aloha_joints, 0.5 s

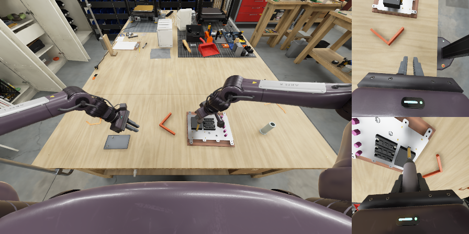R joints 97 46 -113 109 -52 -13 120, 513 -137 182, 32 19 -93, -50 87 0, 36. L joints 87 70 -106 107 -52 21 -141, 435 210 177, 0 -56 -83, -100 0 0, 15. Torso joints 782. Base. Head 0 55. Camera 129 0 722, 57 0 -82, 0 -100 0
[1.519, 1.222, -1.849, 1.873, -0.902, 0.358, -2.461, 0.13, 1.690, 0.803, -1.977, 1.911, -0.915, -0.229, 2.092, 0.33, 0.782, 0.000, 0.000, 0.000, -0.002, 0.959]

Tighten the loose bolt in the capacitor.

[1.520, 1.224, -1.849, 1.875, -0.903, 0.357, -2.460, 0.13, 1.682, 0.800, -1.978, 1.903, -0.908, -0.232, 2.086, 0.00, 0.782, 0.000, 0.000, 0.000, -0.001, 0.959]
